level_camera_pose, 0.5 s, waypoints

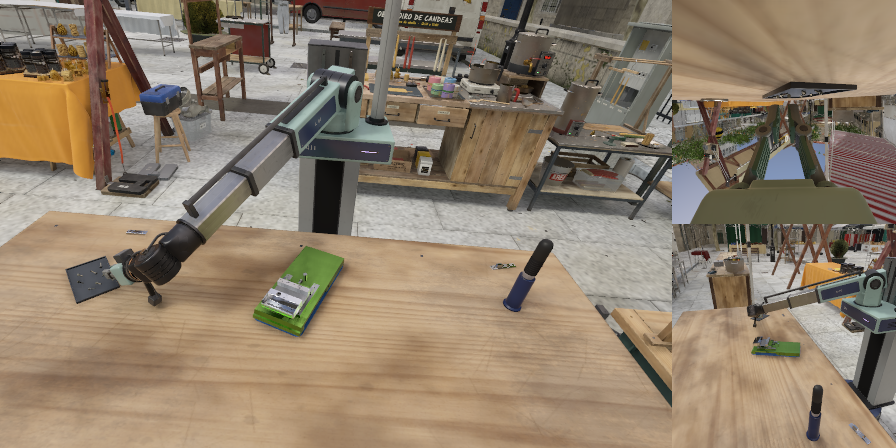R -530 646 651, -78 50 38, -44 0 -90, 11. Base. Camera 686, 4 57 82, 100 -8 0
R367662413422550538456500410011 B500500500

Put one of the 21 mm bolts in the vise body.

R352665418421548538456499410011
